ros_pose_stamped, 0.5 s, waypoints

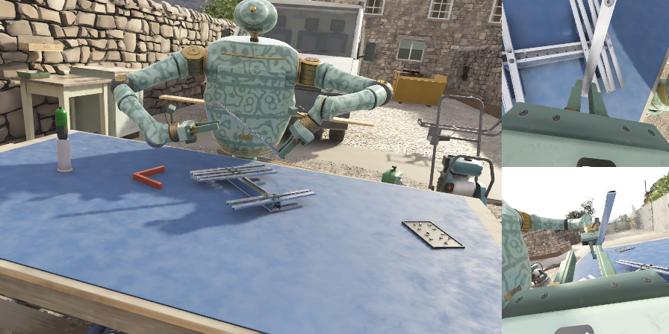R 439 -102 193, 2 96 27, 100 -1 -2, 38. L 462 131 122, 0 -60 -80, -99 -11 8, 14. Base. Camera 1677 25 457, -95 1 -31, -2 100 9
right_pose: {position: {x: 0.4390, y: -0.1016, z: 0.1930}, orientation: {x: -0.434, y: -0.420, z: -0.563, w: 0.564}}
right_gripper: {position: 0.0377}
left_pose: {position: {x: 0.4622, y: 0.1314, z: 0.1215}, orientation: {x: 0.715, y: -0.624, z: 0.205, w: 0.238}}
left_gripper: {position: 0.0139}
base: {forward: 0.0000, left: 0.0000, turn_left: 0.000}

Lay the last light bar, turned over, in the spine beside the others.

right_pose: {position: {x: 0.4380, y: -0.1468, z: 0.1795}, orientation: {x: -0.609, y: -0.591, z: -0.373, w: 0.375}}
left_pose: {position: {x: 0.5327, y: 0.1836, z: 0.1012}, orientation: {x: 0.866, y: -0.498, z: 0.027, w: 0.042}}
left_gripper: {position: 0.0000}
base: {forward: 0.0000, left: 0.0001, turn_left: 0.000}
